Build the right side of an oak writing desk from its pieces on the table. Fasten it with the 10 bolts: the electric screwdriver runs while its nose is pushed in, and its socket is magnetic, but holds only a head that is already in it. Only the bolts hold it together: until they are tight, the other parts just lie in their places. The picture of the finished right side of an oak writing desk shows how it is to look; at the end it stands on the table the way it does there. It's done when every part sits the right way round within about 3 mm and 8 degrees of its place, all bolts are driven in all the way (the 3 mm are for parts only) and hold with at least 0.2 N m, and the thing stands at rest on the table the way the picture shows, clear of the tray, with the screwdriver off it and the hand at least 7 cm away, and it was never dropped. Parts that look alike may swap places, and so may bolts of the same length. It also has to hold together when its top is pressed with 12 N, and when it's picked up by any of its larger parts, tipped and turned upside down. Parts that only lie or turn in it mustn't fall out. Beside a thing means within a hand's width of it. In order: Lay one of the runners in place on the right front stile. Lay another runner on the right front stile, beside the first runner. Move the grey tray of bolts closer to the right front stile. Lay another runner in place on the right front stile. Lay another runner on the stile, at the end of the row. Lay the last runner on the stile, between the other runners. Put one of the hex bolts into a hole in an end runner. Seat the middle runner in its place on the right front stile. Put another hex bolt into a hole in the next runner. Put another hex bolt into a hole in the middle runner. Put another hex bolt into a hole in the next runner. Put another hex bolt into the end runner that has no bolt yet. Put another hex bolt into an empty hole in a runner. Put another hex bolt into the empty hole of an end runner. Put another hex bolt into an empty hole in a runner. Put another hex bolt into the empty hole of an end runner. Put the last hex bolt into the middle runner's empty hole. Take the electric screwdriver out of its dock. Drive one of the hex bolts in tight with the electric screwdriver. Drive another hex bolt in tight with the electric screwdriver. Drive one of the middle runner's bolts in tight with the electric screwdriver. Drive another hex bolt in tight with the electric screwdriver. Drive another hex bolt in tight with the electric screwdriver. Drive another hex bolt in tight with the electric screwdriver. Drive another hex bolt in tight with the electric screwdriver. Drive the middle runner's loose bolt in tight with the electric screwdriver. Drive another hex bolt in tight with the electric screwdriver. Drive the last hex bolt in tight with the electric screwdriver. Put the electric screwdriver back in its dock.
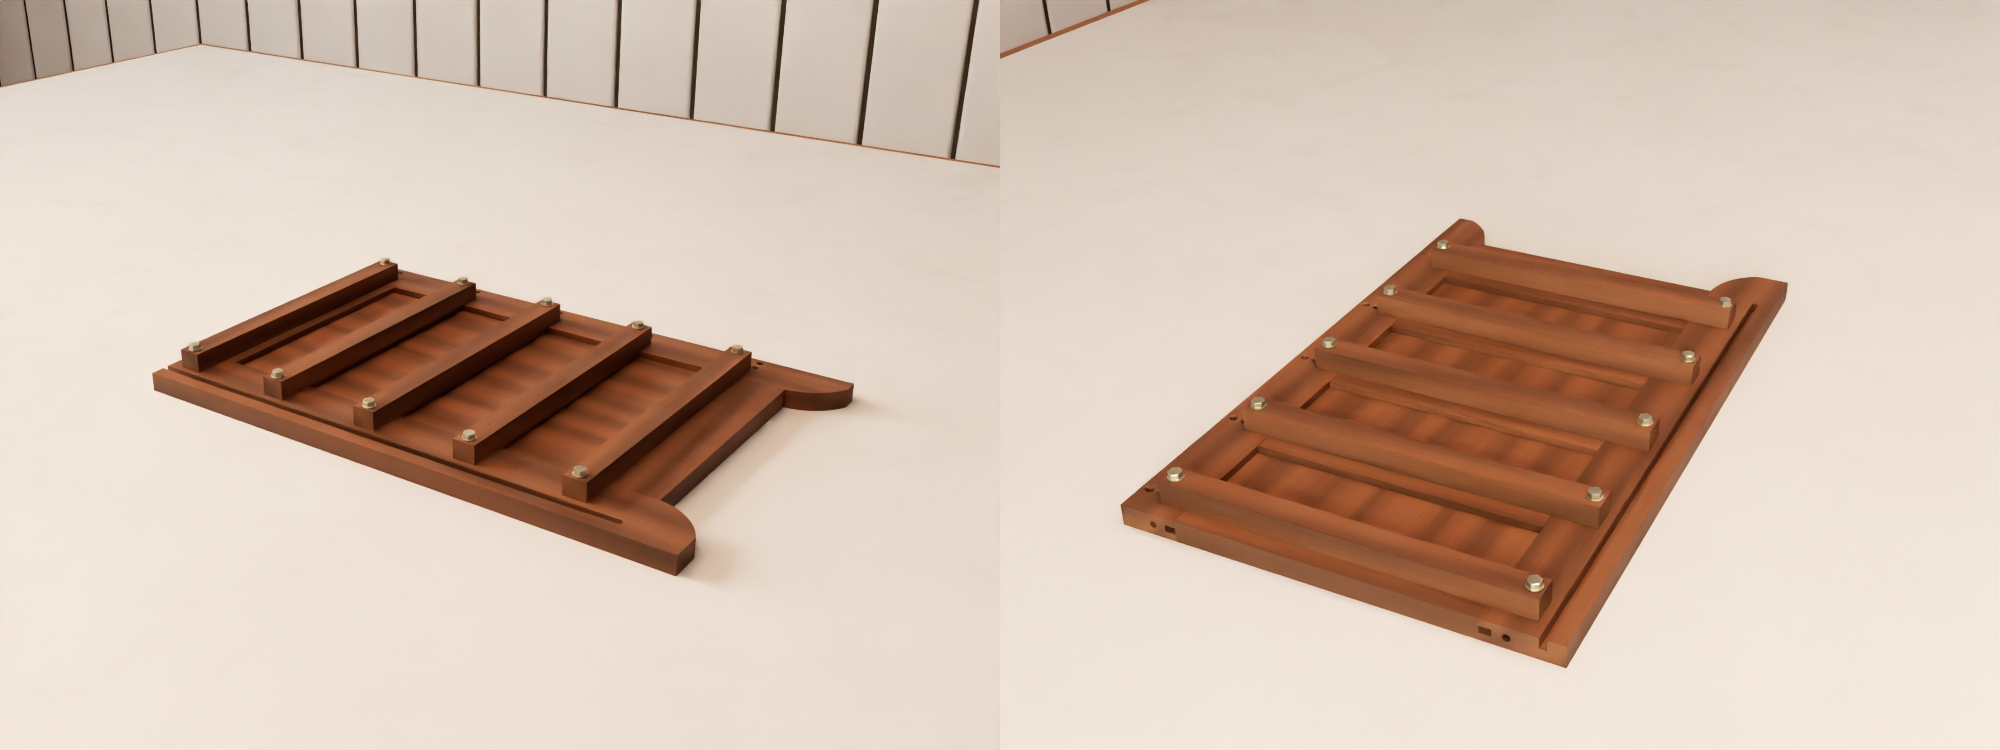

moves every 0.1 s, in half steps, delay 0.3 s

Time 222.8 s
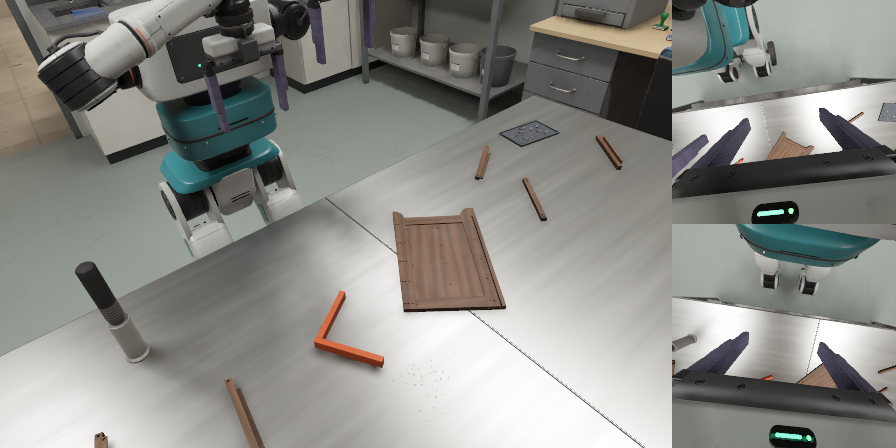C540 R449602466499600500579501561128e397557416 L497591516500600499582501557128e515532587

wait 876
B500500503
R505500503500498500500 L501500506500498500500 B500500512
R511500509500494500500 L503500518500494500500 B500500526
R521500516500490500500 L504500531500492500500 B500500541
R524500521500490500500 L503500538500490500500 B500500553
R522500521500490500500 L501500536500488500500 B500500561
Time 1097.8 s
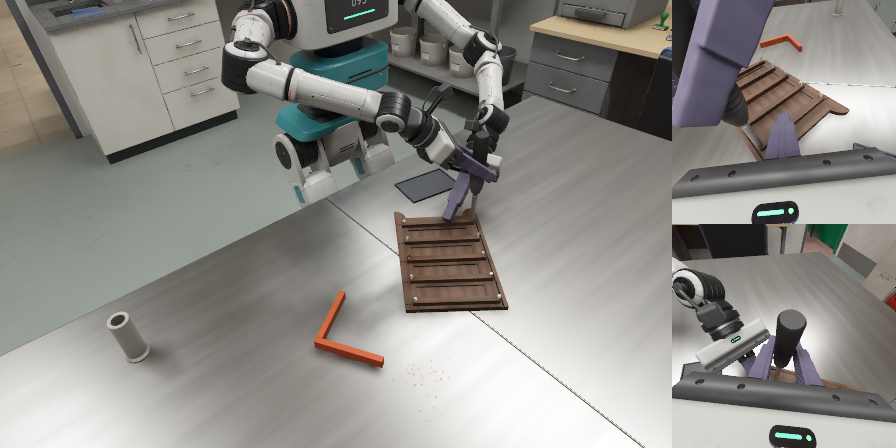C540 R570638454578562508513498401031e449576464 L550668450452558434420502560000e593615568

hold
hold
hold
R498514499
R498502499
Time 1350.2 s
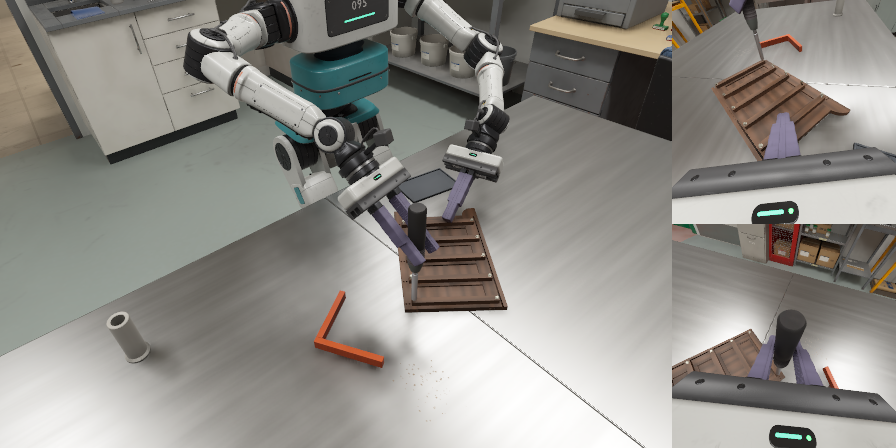C540 R528637391556563447433498426031e433570465 L550668450452558434420502560000e594616568

hold
hold
hold
hold
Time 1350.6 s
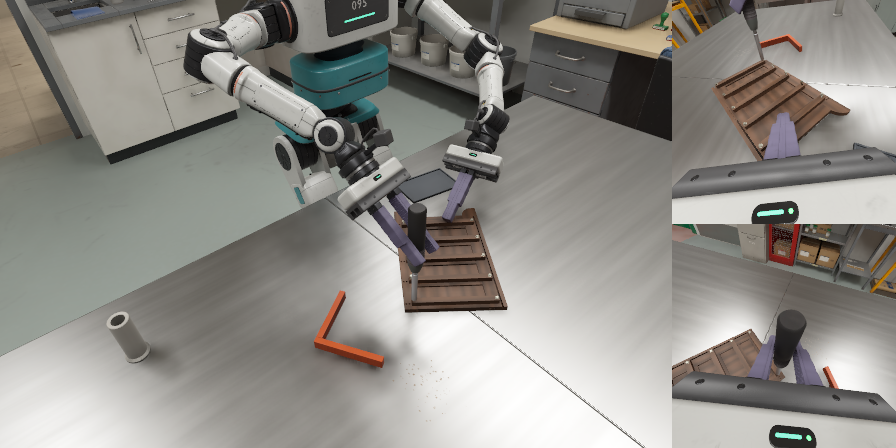C540 R528637391556563447433498426031e433570465 L550668450452558434420502560000e594616568

R499516497
hold
hold
R498516499
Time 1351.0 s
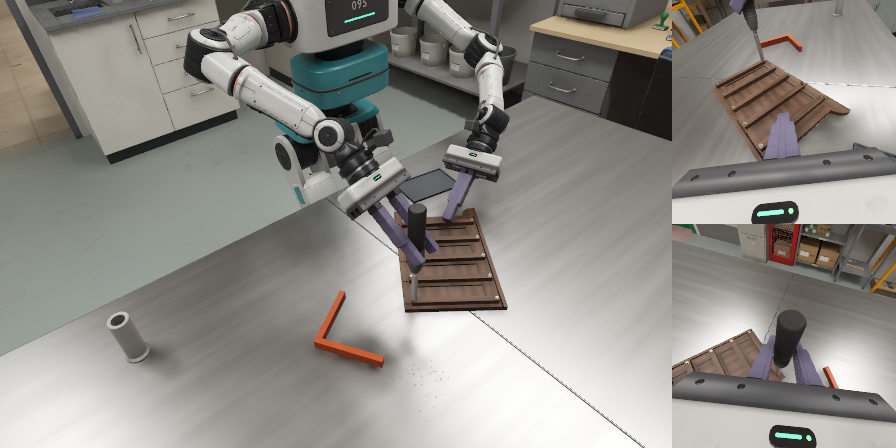C540 R528637391556563447432498426031e433570465 L550668450452558434420502560000e594616568

hold
hold
hold
hold
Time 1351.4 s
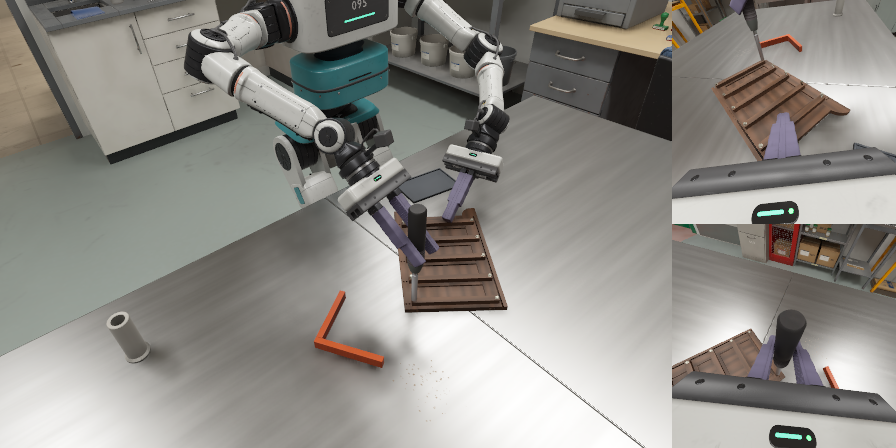C540 R528638391556564447432498426031e433570465 L550668450452558434420502560000e594616568

hold
R498516499
hold
hold
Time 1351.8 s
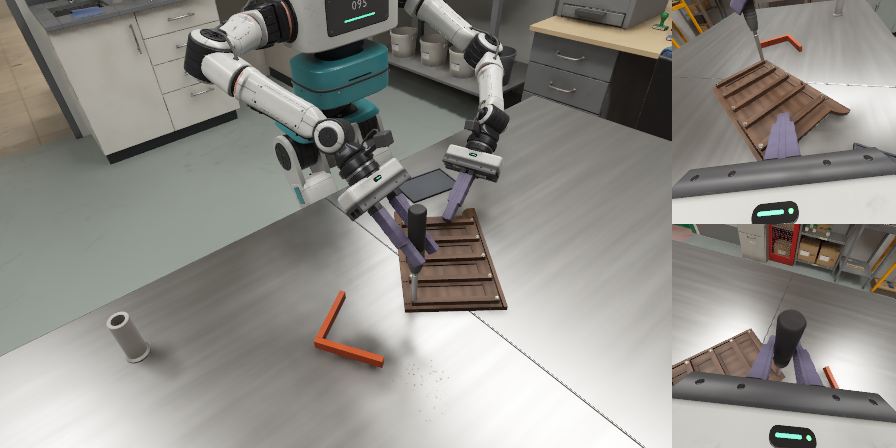C540 R528638391556564447432498426031e433570465 L550668450452558434420502560000e594616568

hold
R498516499
hold
hold
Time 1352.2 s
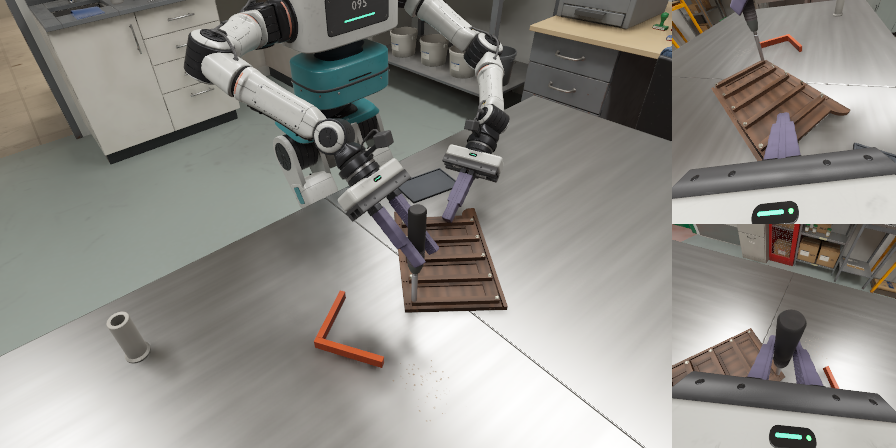C540 R528638391556563447432498426031e433570465 L550668450452558434420502560000e594616568

R498516499
hold
R498516499
hold
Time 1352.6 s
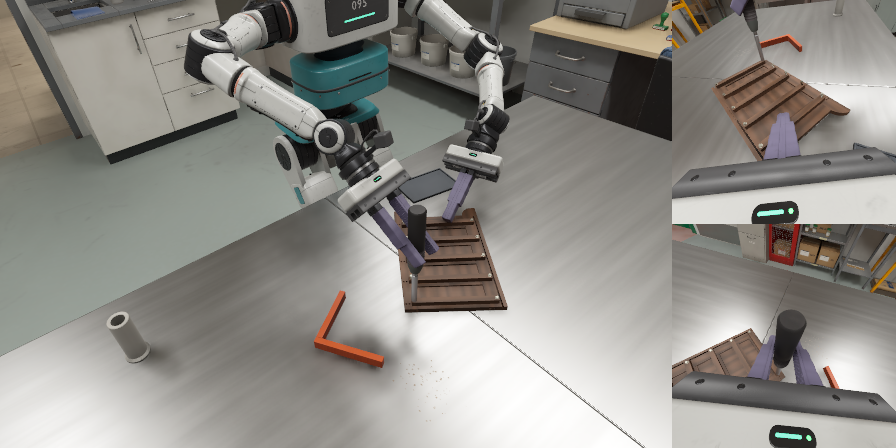C540 R528638391556563447432498426031e433570465 L550668450452558434420502560000e594616568

hold
hold
hold
hold
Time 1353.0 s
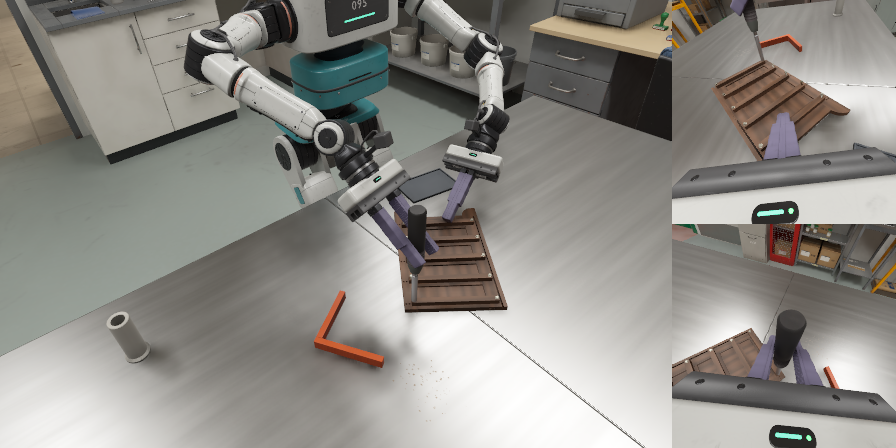C540 R528638391556563447433498426031e433570465 L550668450452558434420502560000e594616568

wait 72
R498510499
R500496500
R500480500
R500466500
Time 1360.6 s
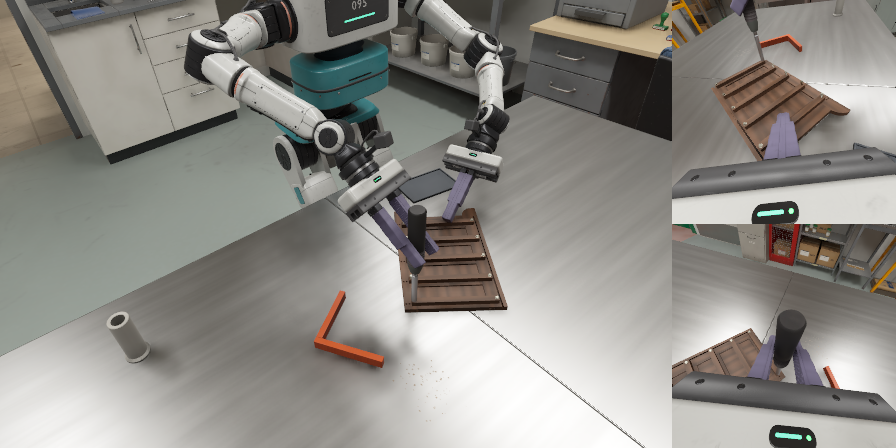C540 R528638391556563447432498426031e433570465 L550668450452558434420502560000e594616568

R502454508
R504468528
R504482543
R503496549
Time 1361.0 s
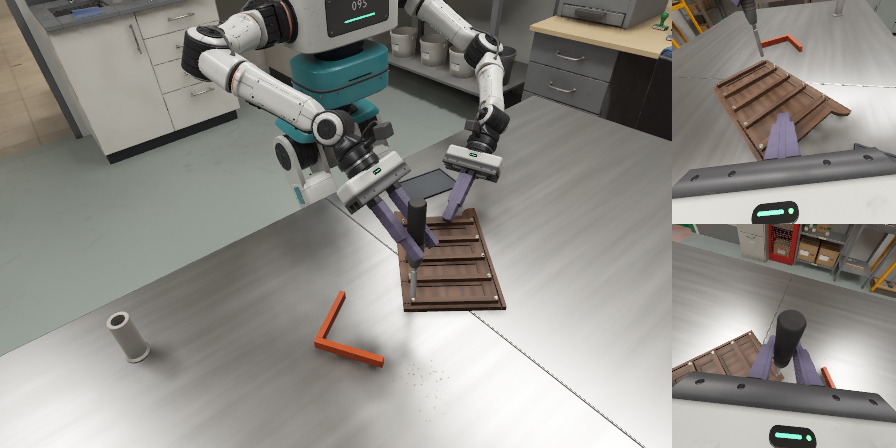C540 R528632392555564447432498426031e431568466 L550668450452558434420502560000e594616568

R504504547
R504514535
R502518523e496502500
R503518511
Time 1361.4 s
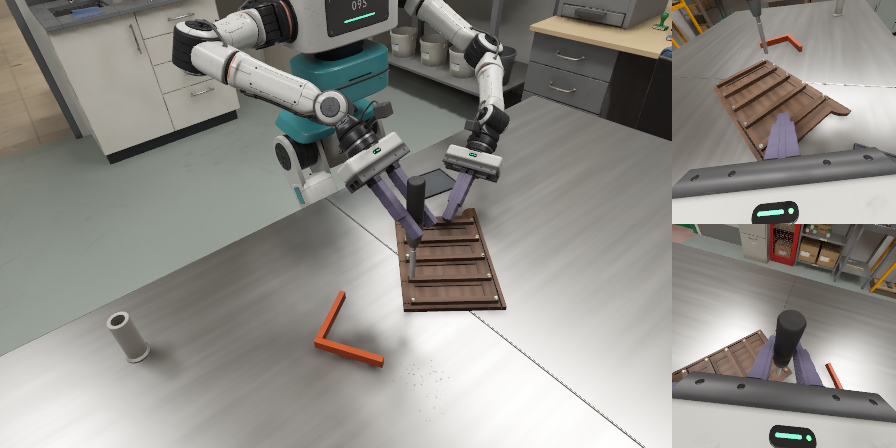C540 R528630402556564447432498427031e427566467 L550668450452558434420502560000e594616568

R502512504
R503508499
R501502498
hold
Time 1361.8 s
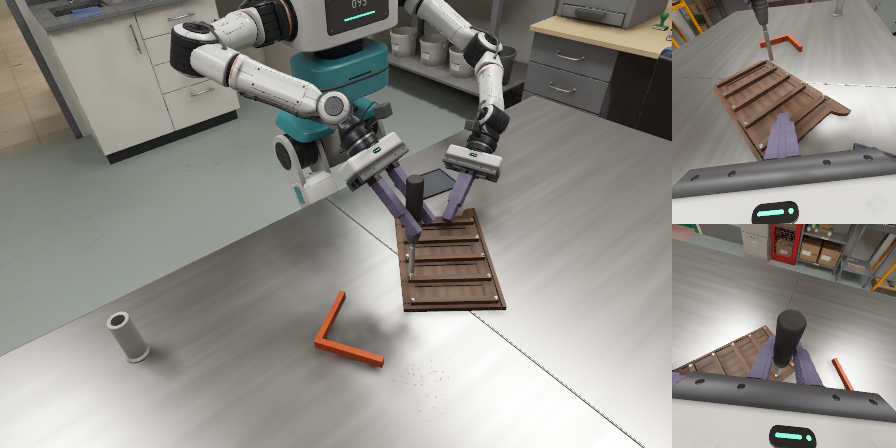C540 R529633406556564447432498426031e426567467 L550668450452558434420502560000e594615568

hold
hold
hold
hold
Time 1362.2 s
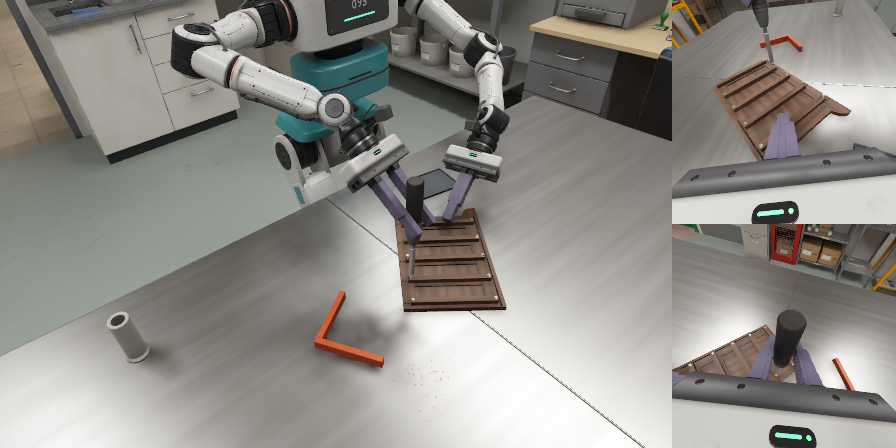C540 R529634406556564447432498426031e426568467 L550668450452557434420502560000e594615568

hold
hold
hold
hold
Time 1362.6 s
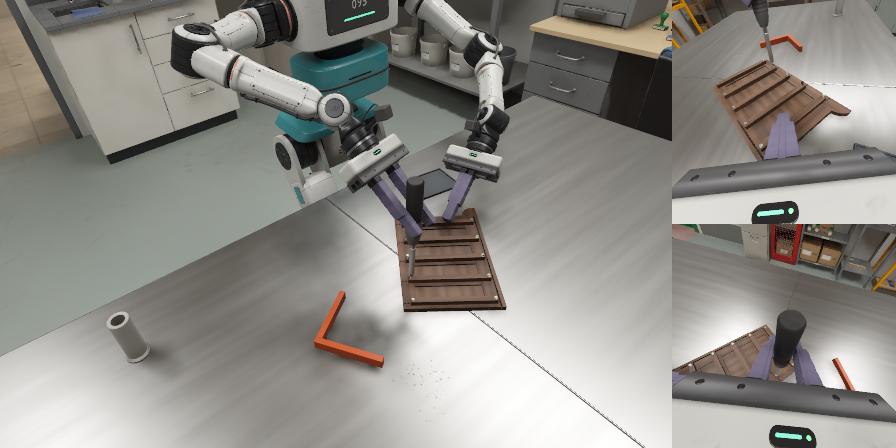C540 R529633406556564447432498426031e426568467 L550668450452557434420502560000e594615568

hold
hold
hold
hold
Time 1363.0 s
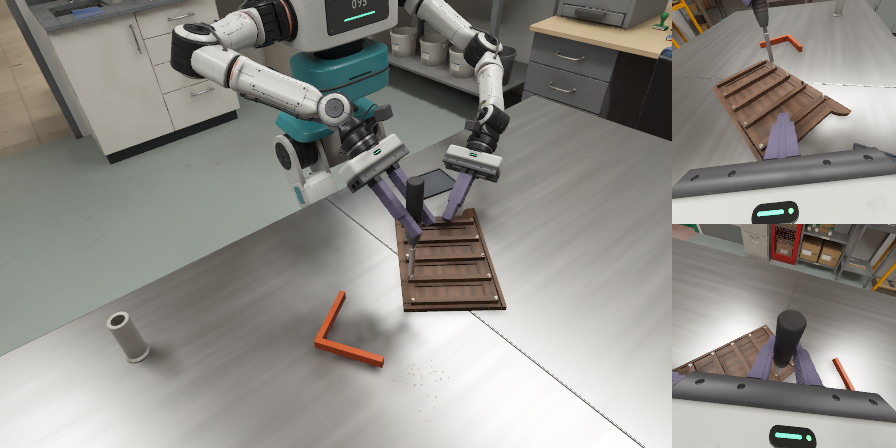C540 R529633406556564447432498426031e426568467 L550668450452557434420502560000e594615568

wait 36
R501502503
R501504503
R500504500
R500504500
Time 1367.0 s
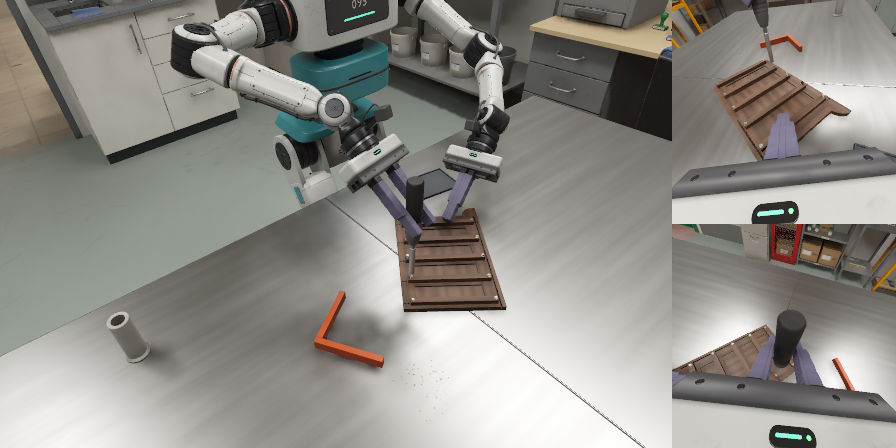C540 R529633406556564447432498426031e426568467 L550668450452557434420502560000e594615568

R500506500
R500508500
hold
hold
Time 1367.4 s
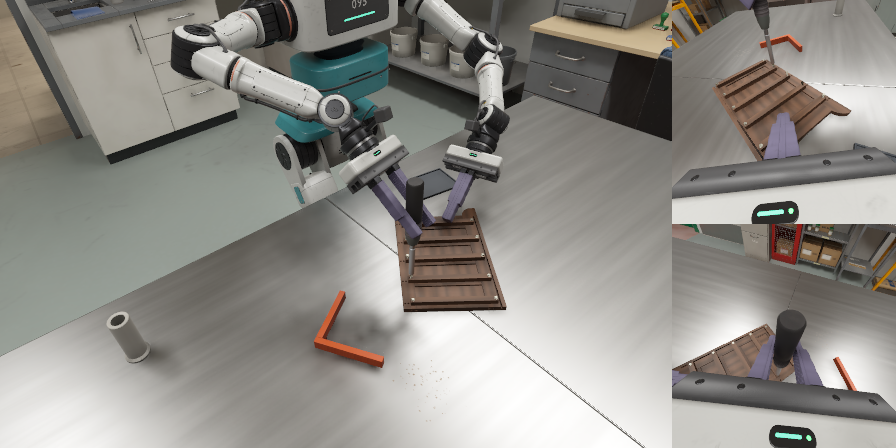C540 R529635406556564447432498426031e426568467 L550668450452557434420502560000e594615568

R500502500
hold
hold
hold
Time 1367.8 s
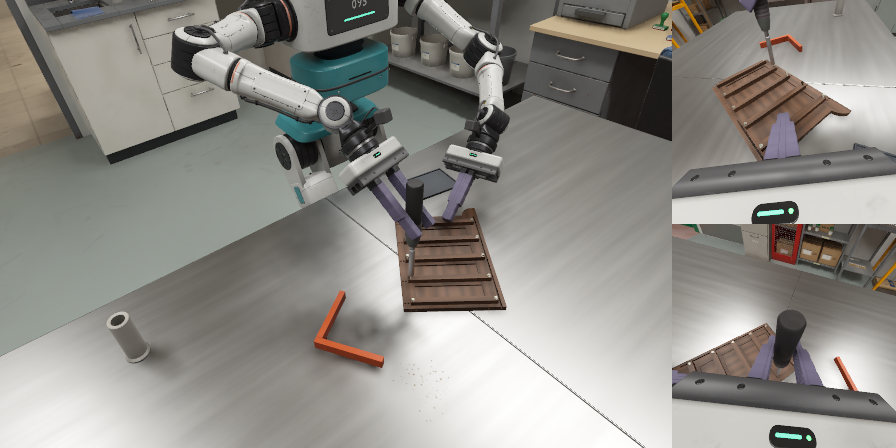C540 R529635406556564447432498426031e426569467 L550668450452557434420502560000e594615568

hold
hold
hold
hold
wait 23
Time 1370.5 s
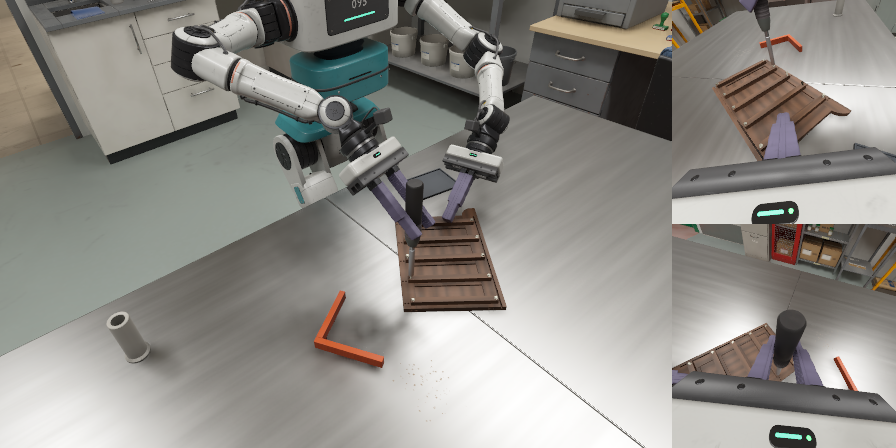C540 R529635406556564447432498426031e426569467 L550668450452557434420502560000e594615568

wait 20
R500504500
R500508500
R497510501
hold
R496512500
R496514500
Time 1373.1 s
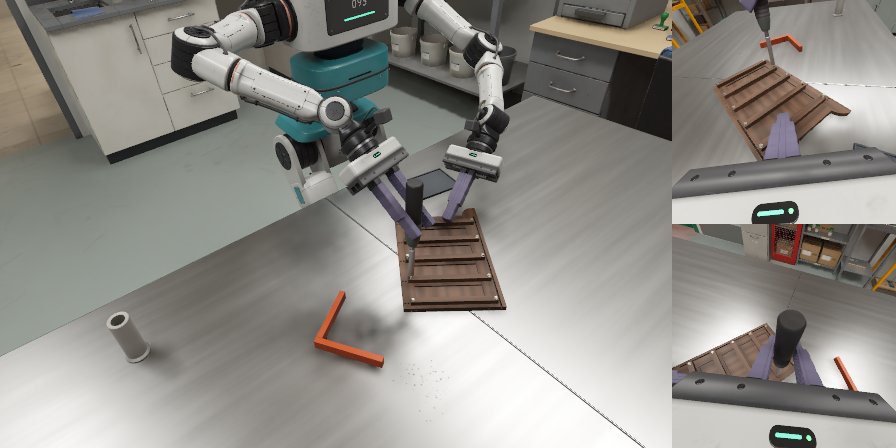C540 R529635407556564447432498426031e426569467 L550668450452557434420502560000e594615568

R497516498
R497518498
R498518499
R500516500
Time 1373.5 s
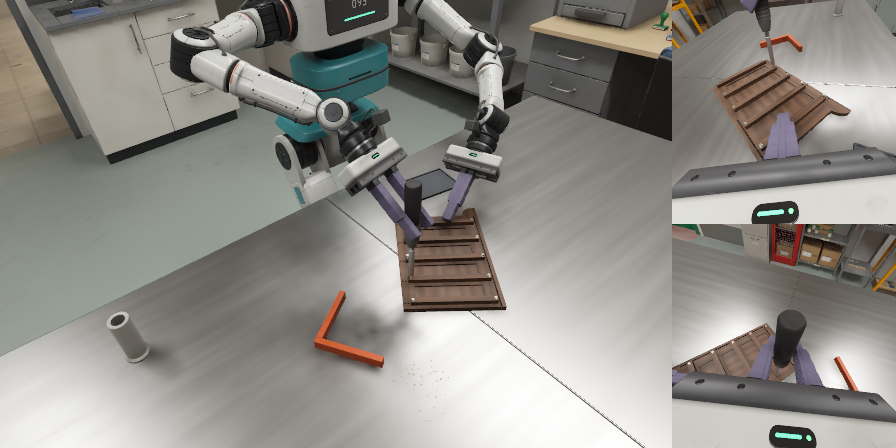C540 R528636407556563447432498426031e425569467 L550668450452557434420502559000e594615568

R498516499
hold
R498516499
hold
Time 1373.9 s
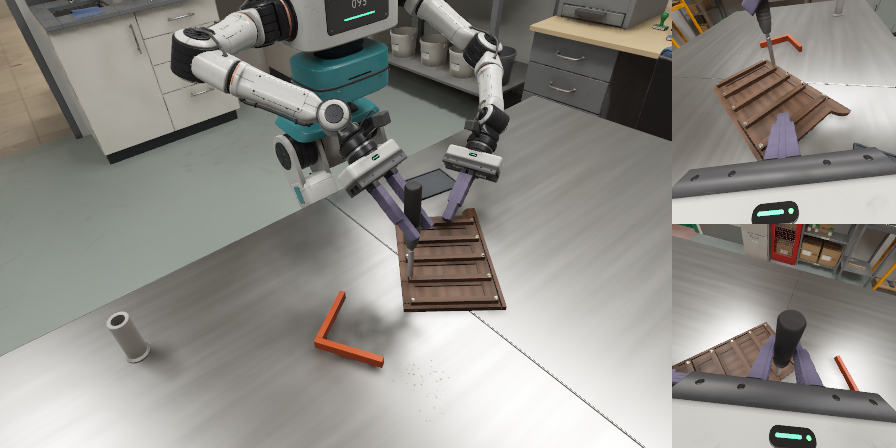C540 R528637407556564447432498426031e426570467 L550668450452557434420502559000e594615568

hold
R498516499
hold
hold
